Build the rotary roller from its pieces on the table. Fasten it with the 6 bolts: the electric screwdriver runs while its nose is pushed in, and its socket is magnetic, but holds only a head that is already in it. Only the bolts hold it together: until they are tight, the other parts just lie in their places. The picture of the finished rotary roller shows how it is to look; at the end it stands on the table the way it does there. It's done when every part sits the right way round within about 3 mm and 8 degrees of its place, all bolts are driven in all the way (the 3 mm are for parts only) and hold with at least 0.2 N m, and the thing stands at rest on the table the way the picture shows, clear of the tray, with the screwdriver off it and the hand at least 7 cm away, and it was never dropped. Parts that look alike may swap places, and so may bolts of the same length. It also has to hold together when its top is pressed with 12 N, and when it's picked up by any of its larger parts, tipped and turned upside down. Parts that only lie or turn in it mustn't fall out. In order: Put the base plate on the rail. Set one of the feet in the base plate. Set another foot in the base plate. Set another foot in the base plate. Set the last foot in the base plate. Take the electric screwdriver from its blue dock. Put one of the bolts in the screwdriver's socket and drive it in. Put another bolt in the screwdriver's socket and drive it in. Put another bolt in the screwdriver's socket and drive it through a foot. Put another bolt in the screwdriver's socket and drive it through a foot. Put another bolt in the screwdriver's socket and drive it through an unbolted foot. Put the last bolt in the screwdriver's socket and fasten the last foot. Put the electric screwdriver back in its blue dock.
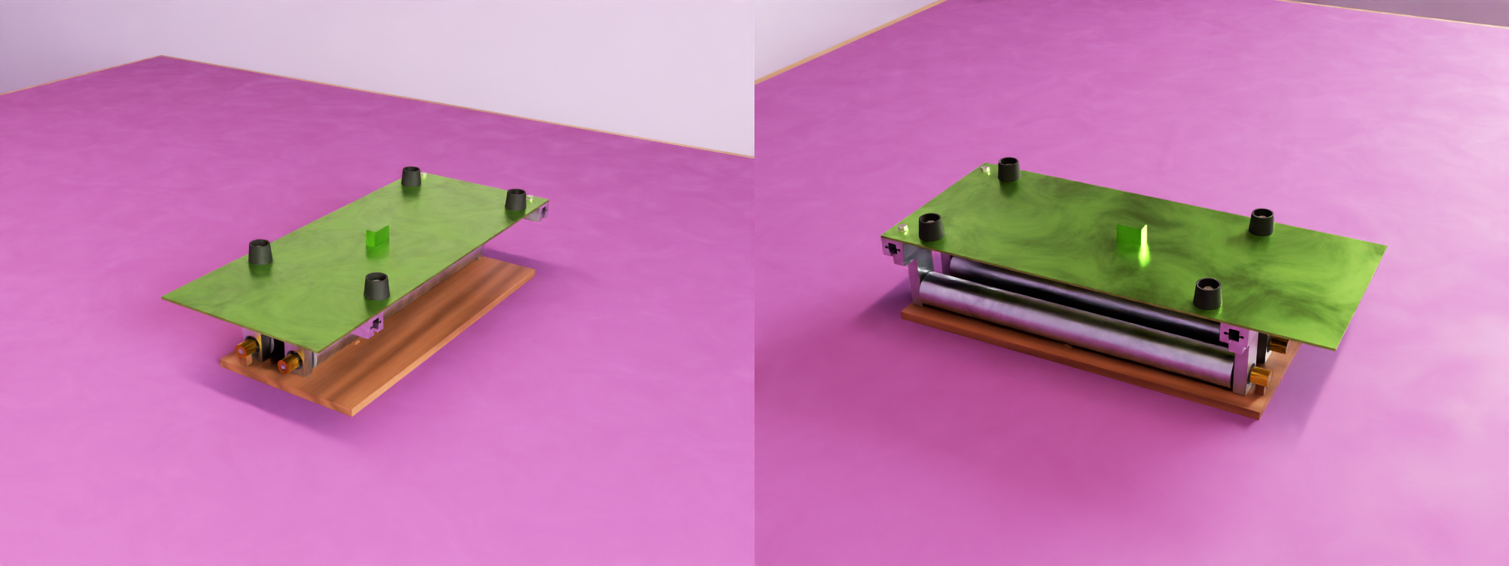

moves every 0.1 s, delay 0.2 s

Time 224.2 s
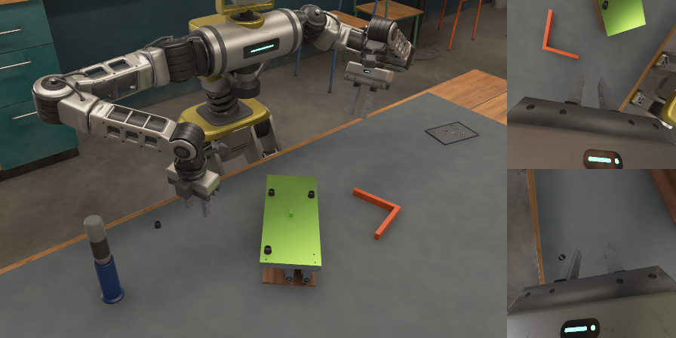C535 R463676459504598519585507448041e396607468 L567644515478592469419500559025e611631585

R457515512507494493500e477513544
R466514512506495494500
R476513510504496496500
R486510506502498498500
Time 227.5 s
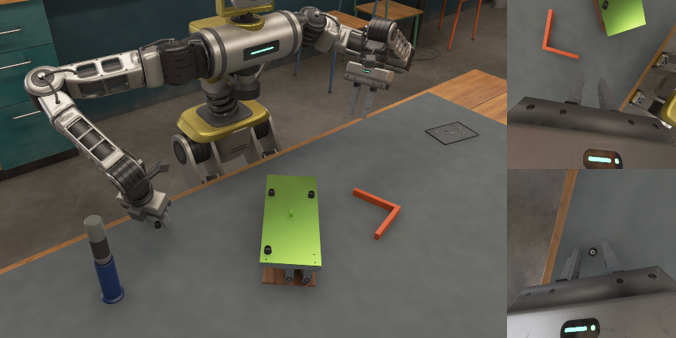C535 R439692467515593534592500460038e381613493 L567644515478592469419500558025e611631584

hold
hold
hold
hold
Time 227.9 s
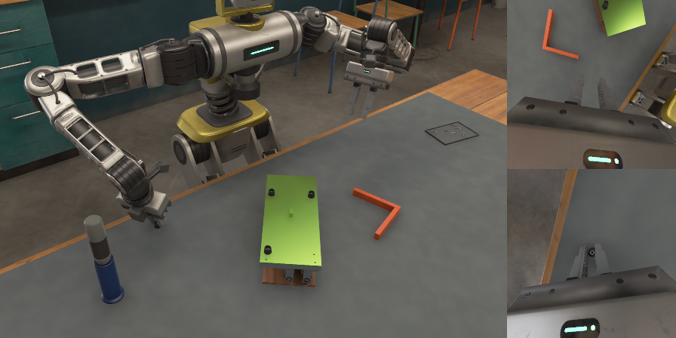C535 R439692467515593534592500460014e381613493 L567644515478592469419500558025e611631584

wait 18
R500497500
R500493500
R502488499500501500500
R504484498500502500500
R511481496500505501500
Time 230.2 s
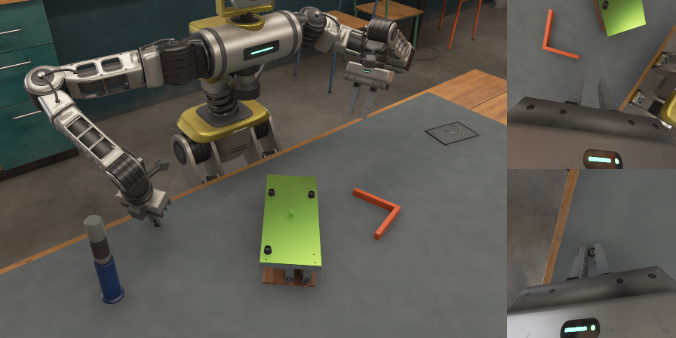C535 R439690467515593534592500460014e381613493 L567644515478592469419500558025e611631584

R519481492499509502500
R530484487498514502500e508502482
R538488484497518502500
R544491481497521503500
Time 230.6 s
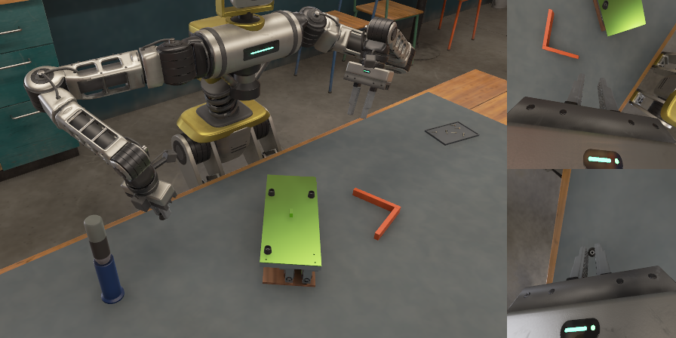C535 R445682464516594532587502451014e381613492 L567644515478592469419500558025e611631584

R547493479497522503500
R547493479497523502500
R546493480497523501500
R547492480497524500500
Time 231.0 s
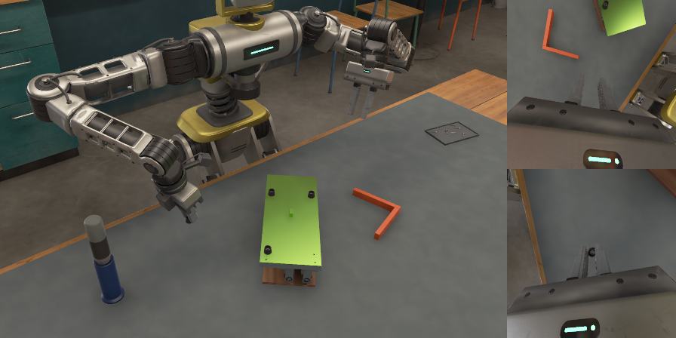C535 R464679455520595522568503427014e388611478 L567644515478592469419500558025e611631584

R548491479498524500500
R548490479498523499500
R547491479498523498500
R547492479498524498500e537488477
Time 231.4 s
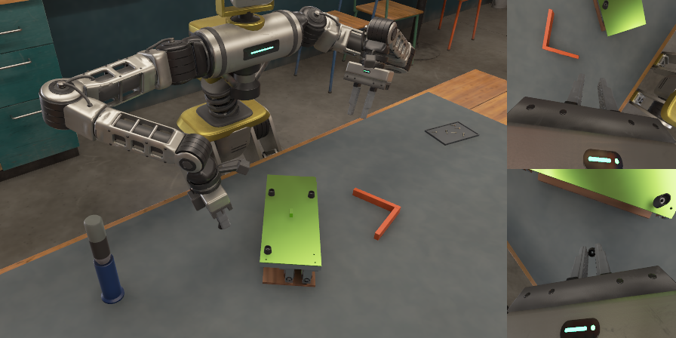C535 R484675446525596511539501408014e401607463 L567644515478592469419500558025e611631584

R547492478499524498500
R548491478499523497500
R548492478499523496500
R547491478499523496500
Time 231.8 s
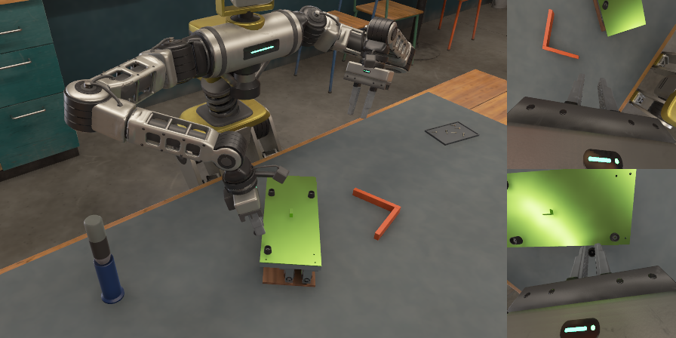C535 R506671435529596499501499400014e421602450 L567644515478592469419500558025e611631584

R545492480500522496500e541492491
R539496483499519496500
R531502486499515496500
R520507491500510497500
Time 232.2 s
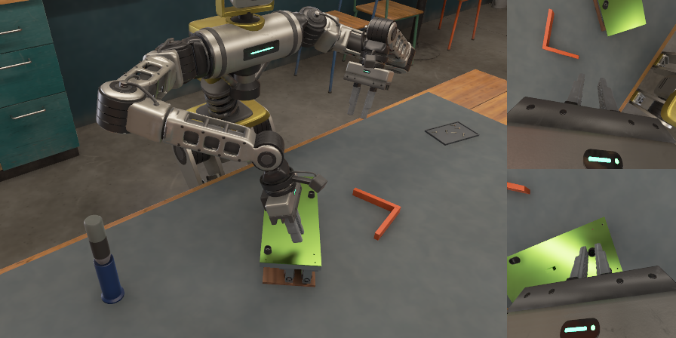C535 R524668427532594490472499404014e435600446 L567644515478592469419500558025e611631584

R510511495500505498500
R504511498500502499500
R501508499500501500500
R500504500
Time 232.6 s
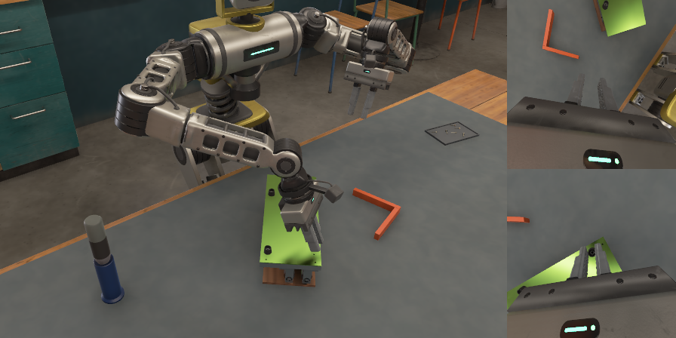C535 R531671424534593485460500408014e444601445 L567644515478592469419500558025e611632584

hold
hold
R500500500
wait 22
R500502500
R500503499
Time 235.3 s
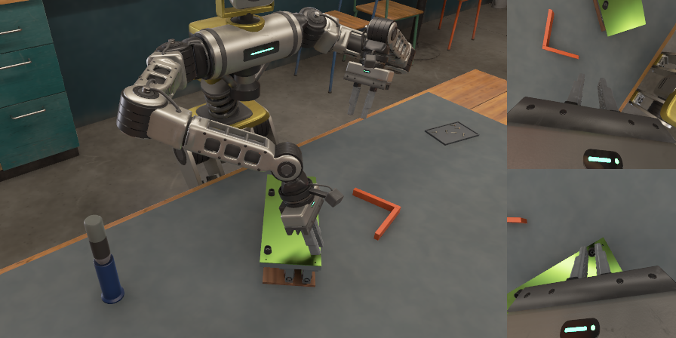C535 R531673424534593485460500408014e445602445 L567644515478592469419500558025e611632584

R499503499
R499502500
R500502500
R500502500
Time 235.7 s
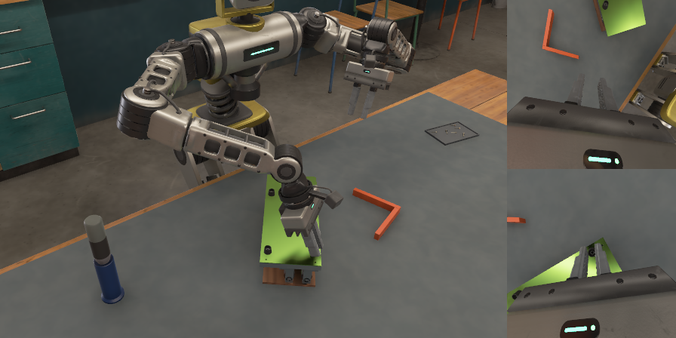C535 R531674423534593485460500408014e445602445 L567644515478592469419500558025e611632584

hold
hold
R500500500
hold
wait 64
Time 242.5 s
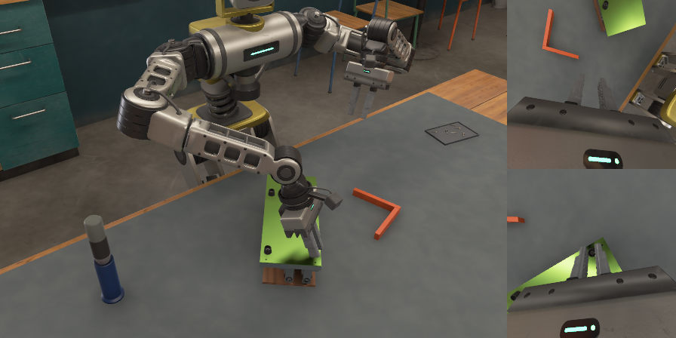C535 R531675423534593485460500408014e445602445 L567644515478592469419500558025e611632584

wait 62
R500500500500500500514
R500500500500500500512
hold
R500497500
R499493500500500500505
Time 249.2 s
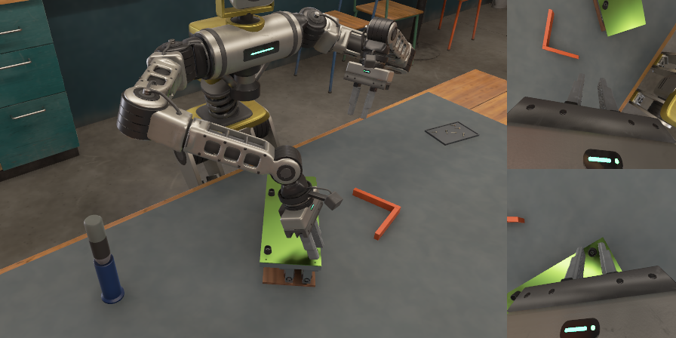C535 R531675423534593485460500408026e445602445 L567644515478592469419500558025e611632584

R495487499499501499500
R489483497497502498508
R478481495496504497500
R467480492495506496505
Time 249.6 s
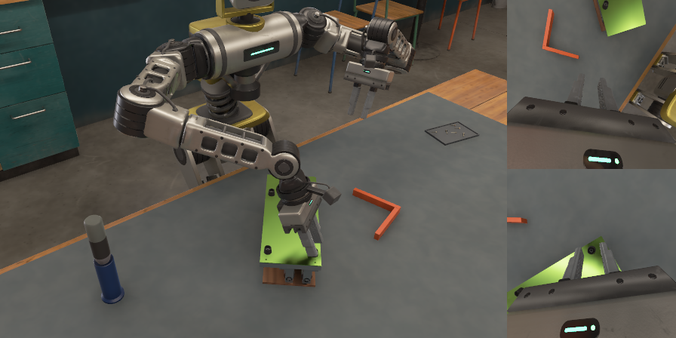C535 R530671423534592483459499409036e443601445 L567644515478592469419500558025e611632584

R458480490493508494500
R452482490492509493505e444501518
R449484490492509493500
R450485490492509493505
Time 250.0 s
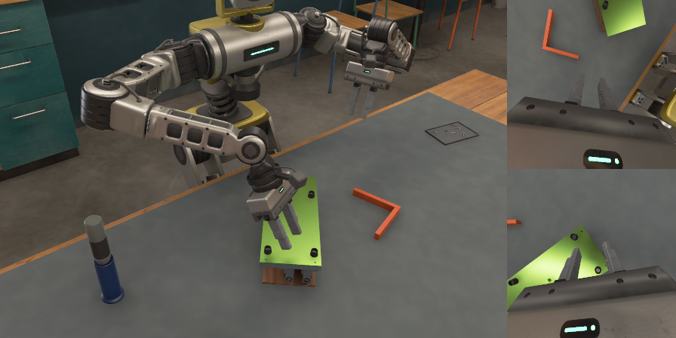C535 R514662420539588471450494414046e427600449 L567644515478592469419500559025e611632584

R450486490492508492500
R450484490492508492505
R449482490492508492500
R449480491492509491505e460524548
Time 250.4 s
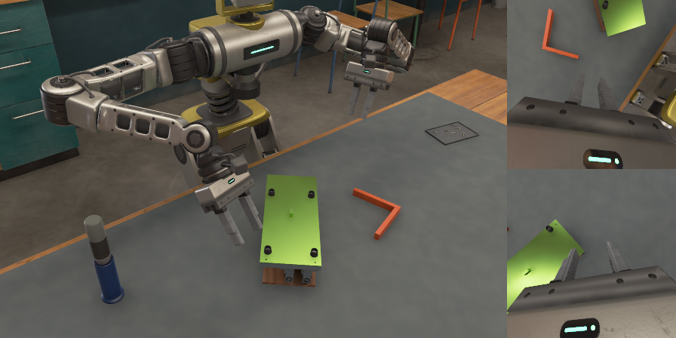C535 R490654416544577454437490423056e398606466 L567644515478592469419500559025e611631584

R449481492492508491500
R450484492492508491504e473525551
R450484491492508490500
R449484491492507490505
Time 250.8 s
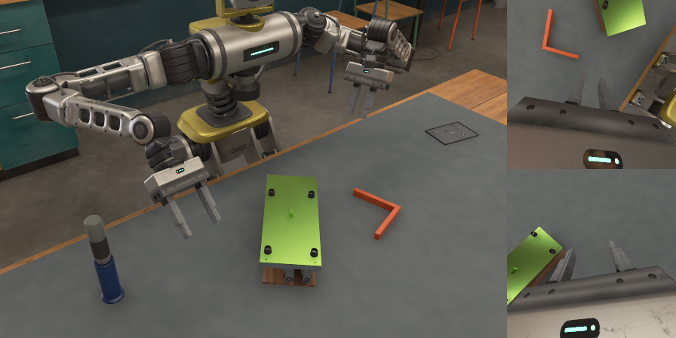C535 R467646413547564439427490433065e383616488 L567644515478592469419500558025e611631584

R448483491493507490500e489519546
R449481492492507490500
R451483491492507490500
R454486491493506491500e500514528
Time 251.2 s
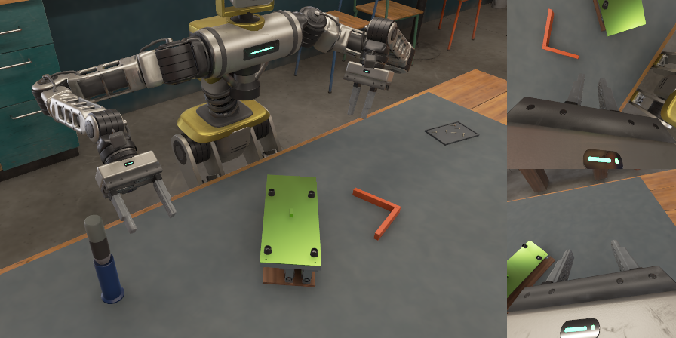C535 R446639410548549427419494442070e379624508 L567644515478592469419500558025e611632584

R461492493494505492500
R470497496495504493505
R481503498497502496500
R490506498499501498500
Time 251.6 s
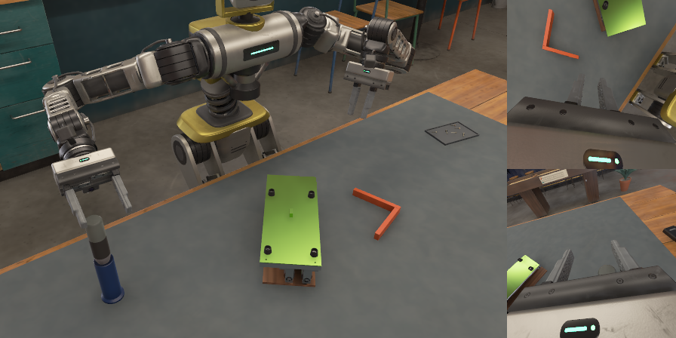C535 R430635407548537420414498448070e379629517 L567644515478592469419500558025e611632584

R496505498500501499497
hold
R500501500
hold
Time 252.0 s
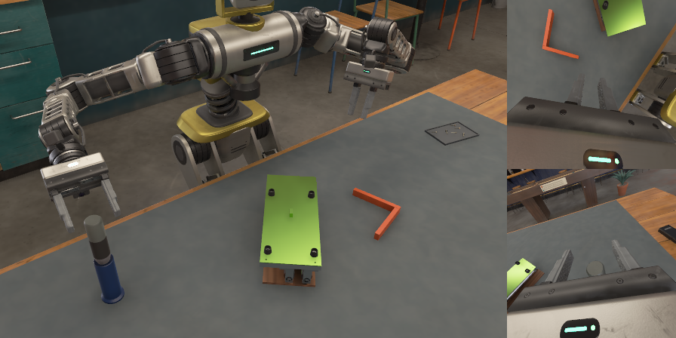C535 R426636407547534419414500450072e380631519 L567644515478592469419500558025e611632584

hold
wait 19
R500500500500500500493
R500504500
R500509500500499500489
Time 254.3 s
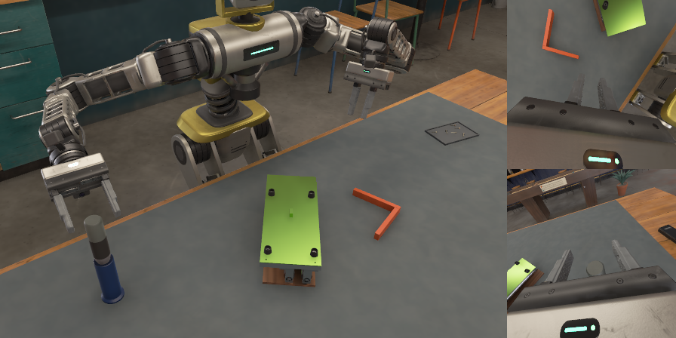C535 R426637407547534419413500450072e380631519 L567644515478592469419500558025e611632584

R500517500e503508502
R501524500
R501530500
R500533500
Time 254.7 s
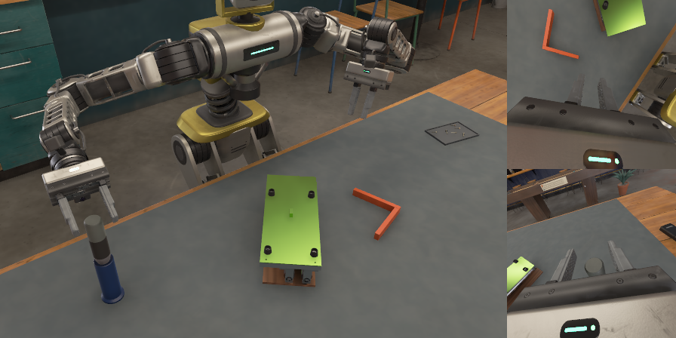C535 R426641407548534419414500449059e380633520 L567644515478592469419500558025e611631584

R500530501e501502502
R500524501500500500503
R500516501e500501500
R499510500500500501495
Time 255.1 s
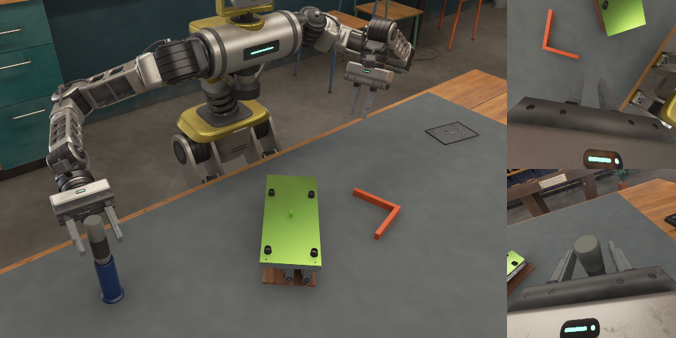C535 R426654407548534419414500449059e381635521 L567644515478592469419500558025e611631584

R499505500e499497499
R500501500500500500500
hold
R500500500500500500460
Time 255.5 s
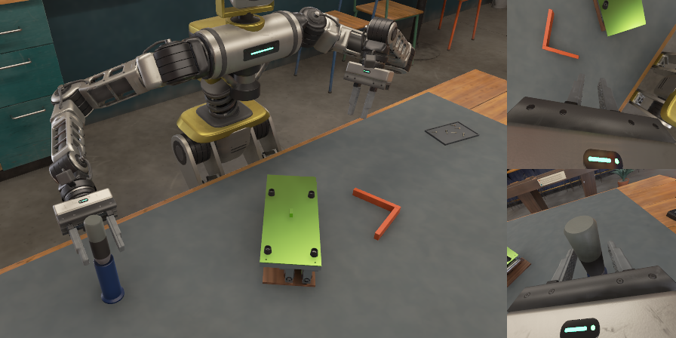C535 R426659407548534419414499449057e381635521 L567644515478592469419500558025e611631584

R500500500500500500460
R501501500500500500490
R500501500500500500490
R500501500500500500490
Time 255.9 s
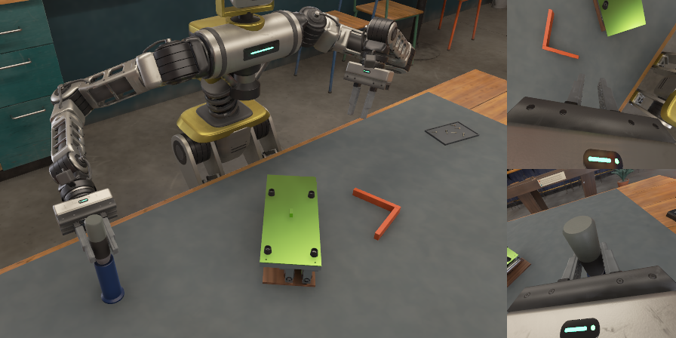C535 R426659407548534419414499449033e381635521 L567644515478592469419500558025e611631584

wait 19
R500500500
R500496500
R500490499
R501479499
R501470500
R500463499
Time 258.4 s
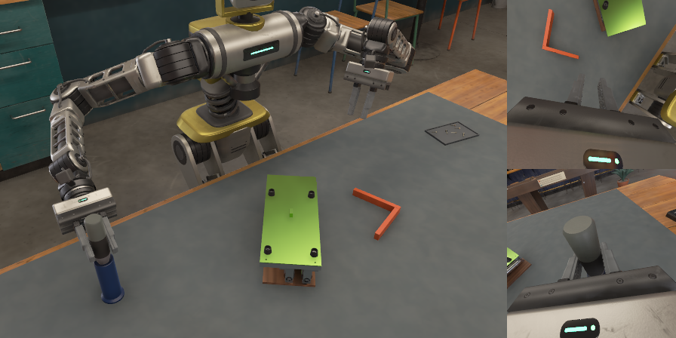C535 R426657407548534419414500449033e381634521 L567644515478592469419500558025e611631584

R500459499
R500459499e497490496
R502460500500499500500
R508464501500498500500
